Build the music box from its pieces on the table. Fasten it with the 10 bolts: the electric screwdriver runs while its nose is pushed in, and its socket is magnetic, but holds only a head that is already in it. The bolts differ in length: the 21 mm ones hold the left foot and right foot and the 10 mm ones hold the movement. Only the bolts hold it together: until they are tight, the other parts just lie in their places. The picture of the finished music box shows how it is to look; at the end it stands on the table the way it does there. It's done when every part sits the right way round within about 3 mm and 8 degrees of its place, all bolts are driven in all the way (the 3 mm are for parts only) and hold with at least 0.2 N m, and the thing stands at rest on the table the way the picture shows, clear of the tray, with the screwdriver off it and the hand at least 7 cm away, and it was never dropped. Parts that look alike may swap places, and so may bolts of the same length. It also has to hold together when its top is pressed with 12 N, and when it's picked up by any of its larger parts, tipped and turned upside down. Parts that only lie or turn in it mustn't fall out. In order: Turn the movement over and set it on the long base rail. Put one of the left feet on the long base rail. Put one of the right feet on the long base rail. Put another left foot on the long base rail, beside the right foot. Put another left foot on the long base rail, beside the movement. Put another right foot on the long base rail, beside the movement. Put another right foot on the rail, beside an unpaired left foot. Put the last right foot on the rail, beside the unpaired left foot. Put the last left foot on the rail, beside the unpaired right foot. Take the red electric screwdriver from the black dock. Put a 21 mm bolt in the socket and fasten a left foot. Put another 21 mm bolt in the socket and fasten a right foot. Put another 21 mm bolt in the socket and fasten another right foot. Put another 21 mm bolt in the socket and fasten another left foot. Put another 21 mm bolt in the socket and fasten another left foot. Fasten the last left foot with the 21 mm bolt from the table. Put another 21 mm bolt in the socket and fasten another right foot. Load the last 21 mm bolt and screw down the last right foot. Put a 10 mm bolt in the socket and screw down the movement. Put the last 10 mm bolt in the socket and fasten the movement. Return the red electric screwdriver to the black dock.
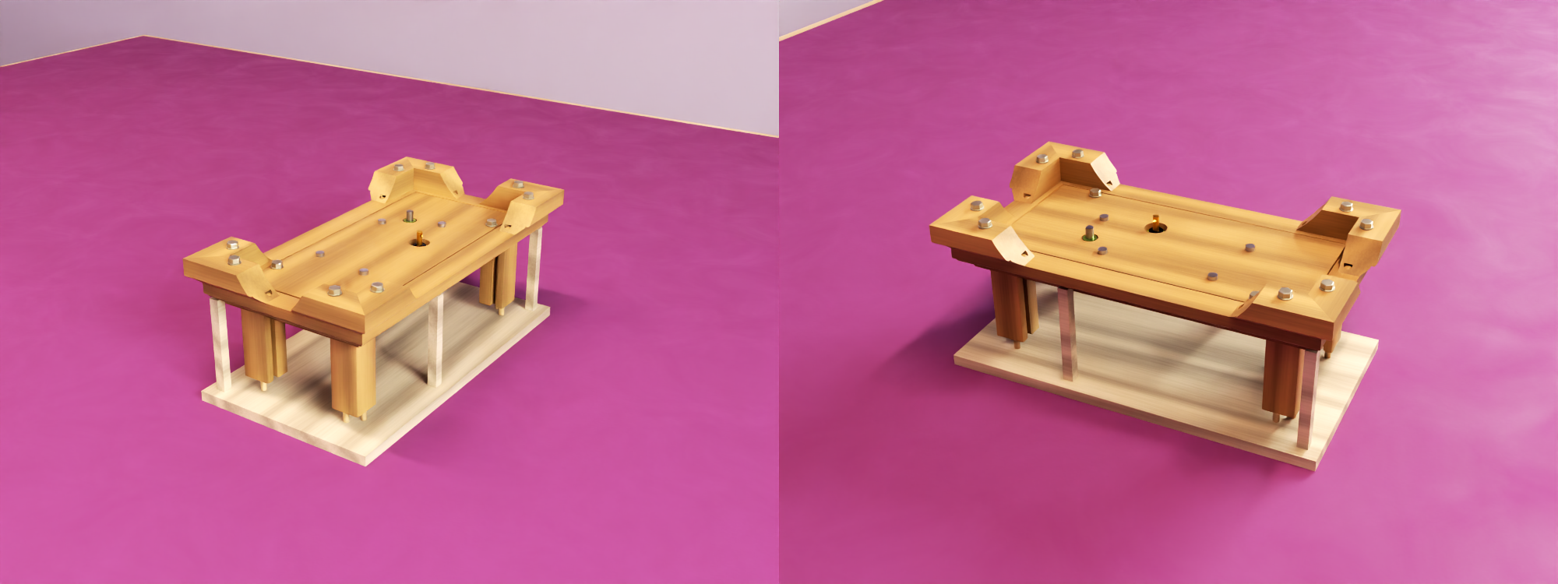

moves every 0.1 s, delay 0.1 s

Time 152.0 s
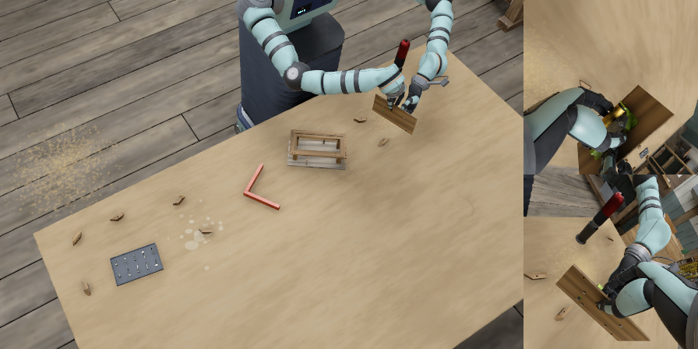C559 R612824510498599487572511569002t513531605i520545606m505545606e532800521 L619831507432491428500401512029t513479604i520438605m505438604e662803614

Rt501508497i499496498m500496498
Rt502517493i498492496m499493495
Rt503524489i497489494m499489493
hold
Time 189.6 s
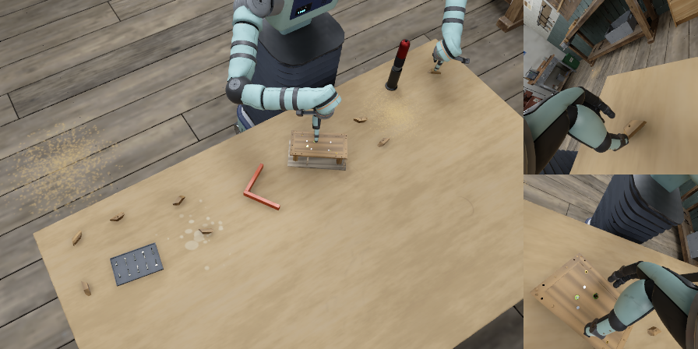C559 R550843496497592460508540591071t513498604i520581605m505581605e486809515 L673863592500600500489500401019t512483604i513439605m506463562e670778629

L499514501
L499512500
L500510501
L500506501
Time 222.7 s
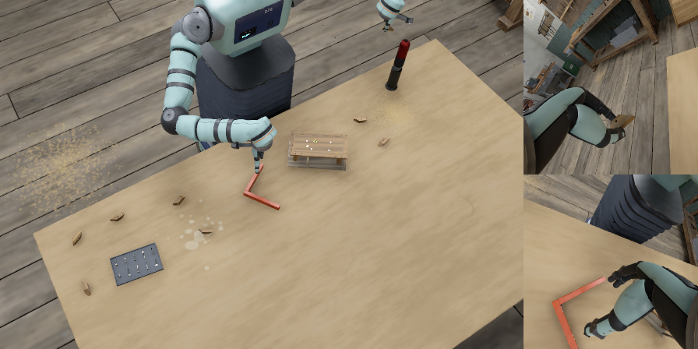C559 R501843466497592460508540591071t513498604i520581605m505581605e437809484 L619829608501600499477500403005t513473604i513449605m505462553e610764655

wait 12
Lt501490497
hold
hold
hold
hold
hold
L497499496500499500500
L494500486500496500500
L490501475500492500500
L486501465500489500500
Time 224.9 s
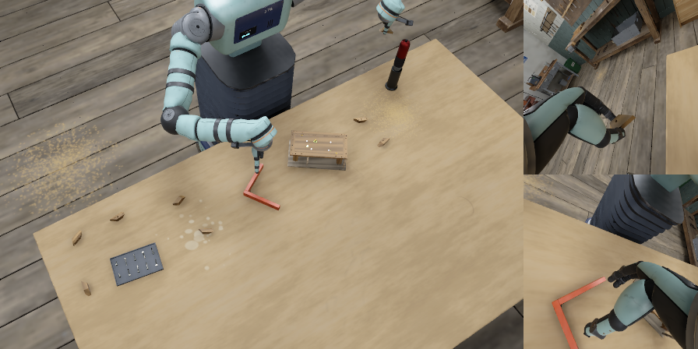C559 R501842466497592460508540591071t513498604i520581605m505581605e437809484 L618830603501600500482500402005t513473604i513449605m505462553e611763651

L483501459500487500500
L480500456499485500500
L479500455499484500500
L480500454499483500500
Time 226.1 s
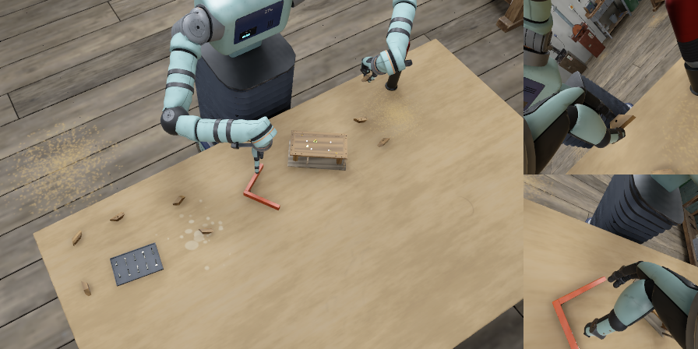C559 R501843466497592460507540591071t513498604i520581605m505581605e437809484 L595831545501600502553501416005t513473604i513449605m505462553e618770594

L485501460498482500500
L485501462498482500500
L485501463499482500500
L486503462499482500500
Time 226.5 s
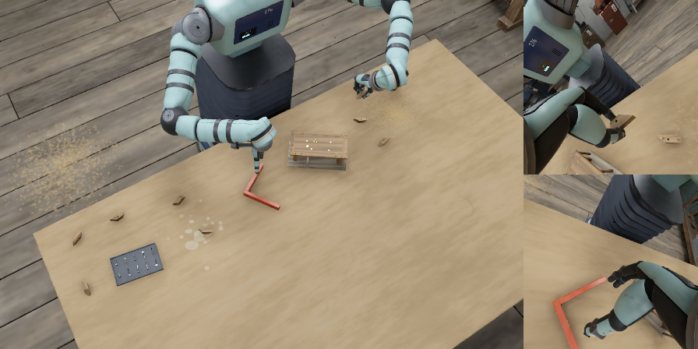C559 R501843466497592460507540591071t513498604i520581605m505581605e437809484 L588832527501600502574501433005t513473604i513449605m505462553e613776581

L486504464499482500500
L488504467499482499500
L489505470498482499500
L490507472498482500500
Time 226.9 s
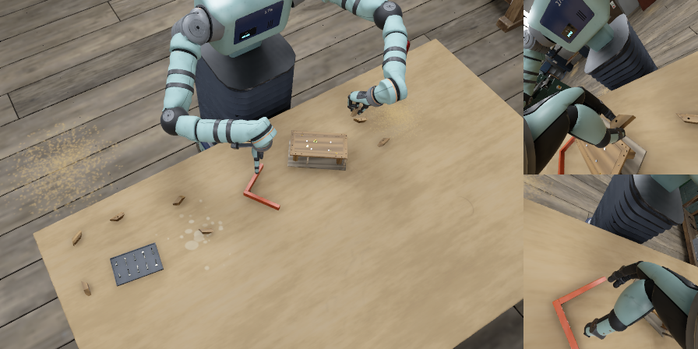C559 R501843466497592460508540591071t513498604i520581605m505581605e437809484 L582835510501600502590501456005t513473604i513449605m505462553e606782570

L491510475499481500500
L493513480499481500500
L496515486499483500500
L498516492499487499500
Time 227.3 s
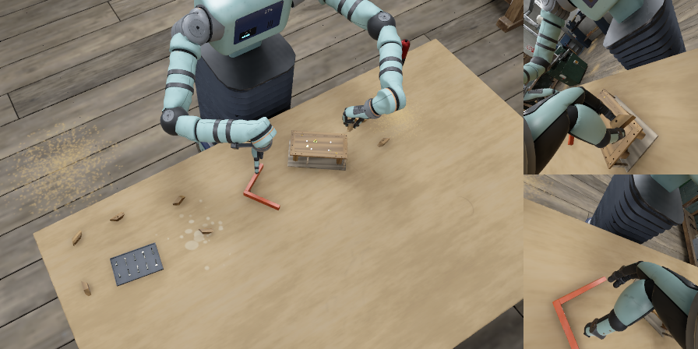C559 R501843466497592460508540591071t513498604i520581605m505581605e437809484 L578840500500600502598501482005t513473604i513449605m505462553e602788565

L499516498499491499500
L500514500
L500510501499499500500
hold
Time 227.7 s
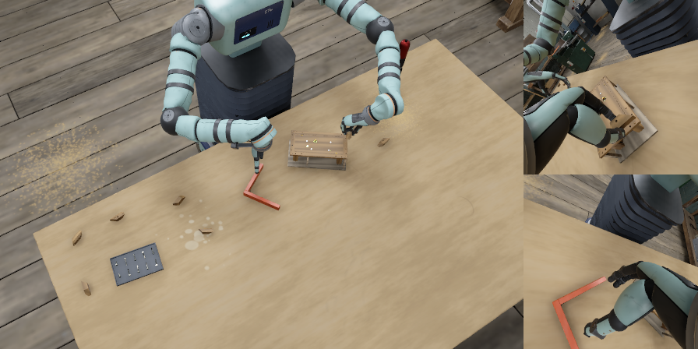C559 R501843466497592460508540591071t513498604i520581605m505581605e437809484 L578847498500600502600500493005t513473604i513449605m505462553e602794566

L500500502499500500500
hold
Li501508498
hold
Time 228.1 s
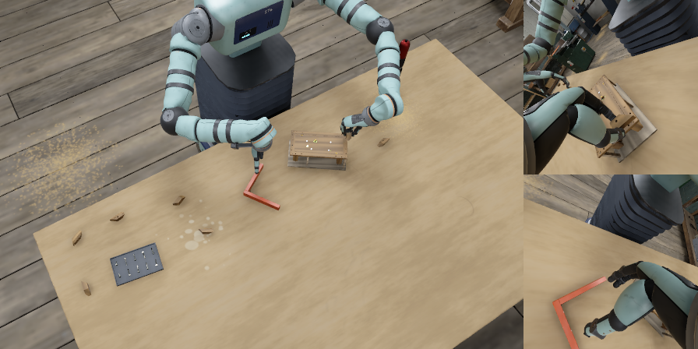C559 R501843466497592460508540591071t513498604i520581605m505581605e437809484 L578848498500600501600500493005t513473604i513449605m505462553e602794566

hold
Li502509497
hold
hold
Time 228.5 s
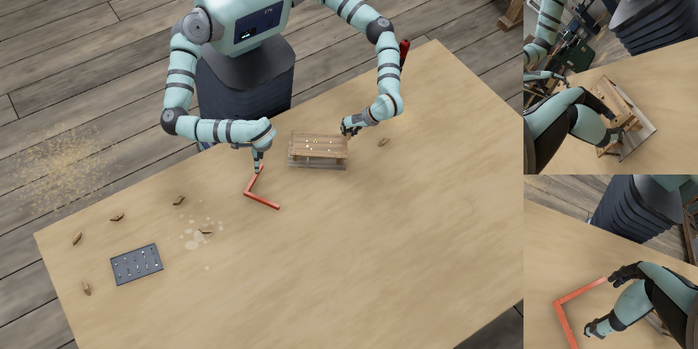C559 R501843466497592460508540592071t513498604i520581605m505581605e437809484 L578848498500600501600500493005t513473604i513448605m505462553e602794566

Li501509497
hold
hold
hold
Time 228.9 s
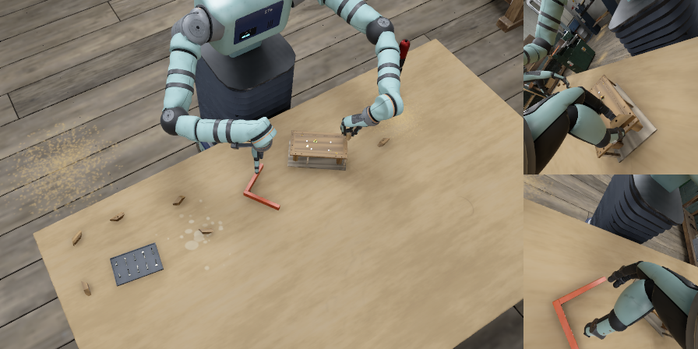C559 R501843466497592460508540591071t513498604i520581605m505581605e437809484 L578848498500600501600500493005t513473604i513448605m505462553e602794566

hold
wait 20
L499502502501499500500
L498506502502499501500
L498508502502499501500
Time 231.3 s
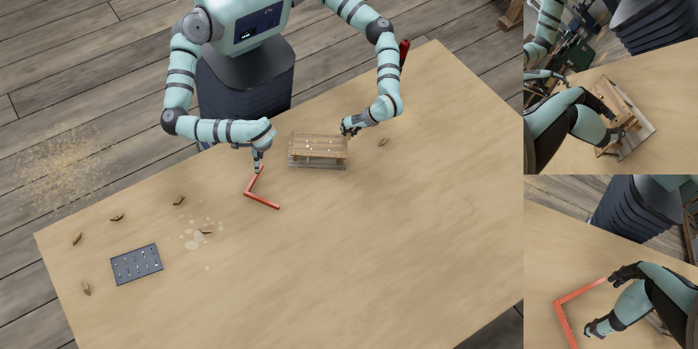C559 R501843466497592460508540591071t513498604i520581605m505581605e437809484 L578849498500600502600500494005t513473604i513448605m505462553e602795566

L499507502502499501500
L499503502
hold
hold
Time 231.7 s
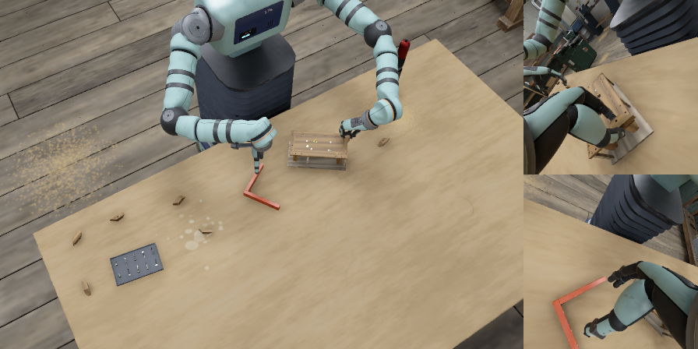C559 R501843466497592460508540591071t513498604i520581605m505581605e437809484 L578852498498600505600502494005t513473604i513448605m505462553e600797565

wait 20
L499499501501499500500
L500500500
hold
L500500501
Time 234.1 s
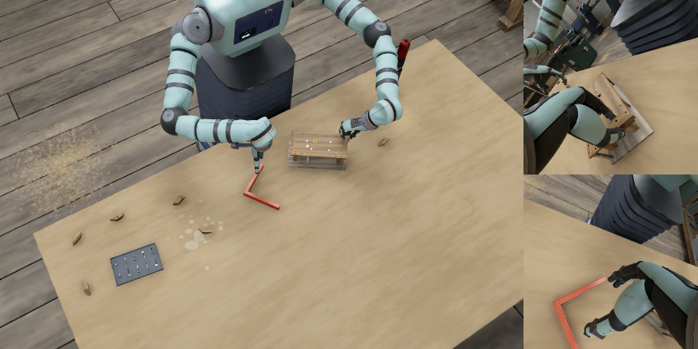C559 R501843466497592460508540591071t513498604i520581605m505581605e437809484 L578852498498600505600502495005t513473604i513448605m505462553e600797564

L499500502
L499500502
L499500502
hold
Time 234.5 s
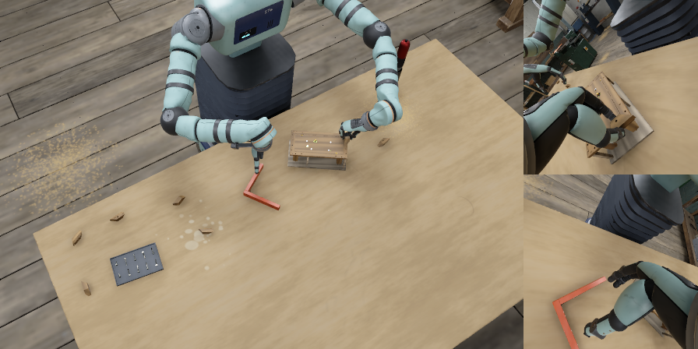C559 R501843466497592460508540591071t513498604i520581605m505581605e437809484 L578853498498600505600502495005t513473604i513448605m505462553e600797564

L499500502
hold
L499500501
L499501501
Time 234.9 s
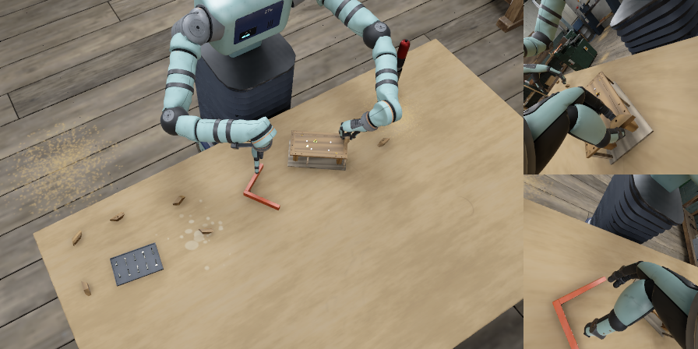C559 R501843466497592460508540591071t513498604i520581605m505581605e437809484 L578854498498600505600502495005t513473604i513448605m505462553e600797564

L499501502
hold
L499500502
L499501501
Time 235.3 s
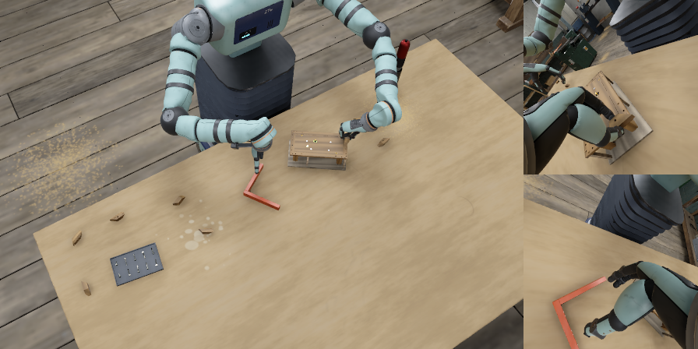C559 R501843466497592460508540591071t513498604i520581605m505581605e437809484 L578854498498600505600502495001t514470603i514452604m505462553e599798564

hold
L500498502
hold
L499499501i501506498
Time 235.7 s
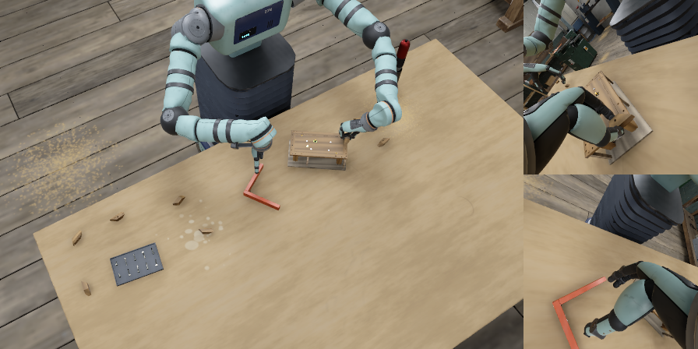C559 R501843466497592460508540592071t513498604i520581605m505581605e437809484 L578854498498600505600502495001t513470603i514452604m505462553e599798564

hold
hold
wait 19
Lt500495499i500504499
Lt500498500i500501500
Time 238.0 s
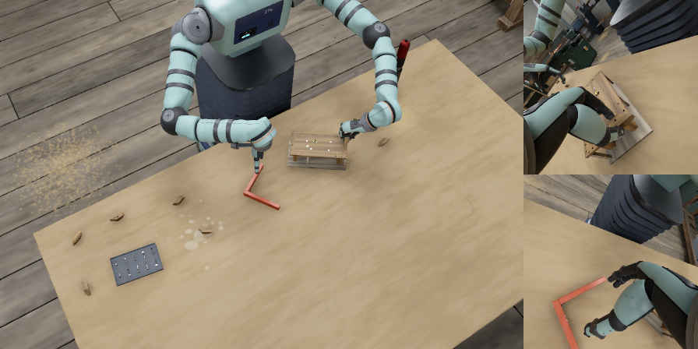C559 R501843466497592460508540591071t513498604i520581605m505581605e437809484 L577854498498600505600502495001t514470603i514452604m505462553e599798564

Lt500501500i500499500
Lt500501500i500498500
Lt500502500i500498500
Lt500502499i500497500
Lt500504500i500495501
